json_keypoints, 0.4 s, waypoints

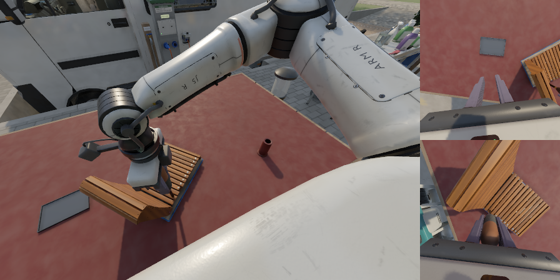R 348 15 155, 0 0 -100, 95 -30 0, 33. L 380 375 259, 0 0 -100, 34 -94 0, 32. Base. Head -25 50. Camera 140 -33 553, 58 -27 -77, -42 -91 0
{"right": {"points": [347.5, 15.2, 275.1, 322.7, 23.3, 155.0, 373.2, 7.2, 155.2]}, "left": {"points": [380.8, 374.5, 378.6, 389.2, 350.3, 258.5, 371.7, 398.8, 258.6]}, "base": [0.0, 0.0, 0.000], "head": [-0.438, 0.872]}

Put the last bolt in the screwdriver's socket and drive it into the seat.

{"right": {"points": [347.5, 14.7, 267.8, 338.0, 17.3, 147.8, 357.1, 11.3, 147.8]}, "left": {"points": [380.9, 374.5, 378.5, 389.2, 350.3, 258.4, 371.7, 398.8, 258.5]}, "base": [-0.2, 0.0, 0.000]}
